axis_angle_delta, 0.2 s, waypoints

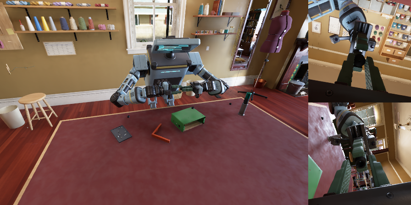R 438 -21 272, 3 100 -1, 1 1 100, 34. L 439 3 273, -3 -100 0, 100 -3 0, 20. Base. Camera 1260 -399 688, -84 20 -51, 23 97 0

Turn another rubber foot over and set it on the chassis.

right position: 0.0 -0.1 0.0; rotation: -1.00 0.02 -0.05 0.6; gripper: 1.6
left rotation: 0.92 -0.27 0.29 0.8; gripper: 1.7
base: 0.0 -0.1 0.0
